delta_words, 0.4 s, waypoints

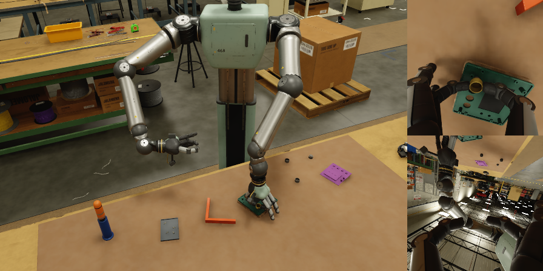R -67 917 1175, 99 10 7, -10 29 95, 36, tips 0 -28 129, 23 102 129, 0 26 131, -23 100 131. L 190 1166 1033, 5 100 -5, -81 7 59, 18, tips 0 20 129, 23 -78 145, 0 -15 130, -23 -78 145. Base. Camera 1190, -3 59 81, 100 5 0

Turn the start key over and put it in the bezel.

R tipaway 0 open 1t500500501i500500500m500500500r500503497 L down 6 close 14t500496499i500500500m500507497r500500500 B500500500
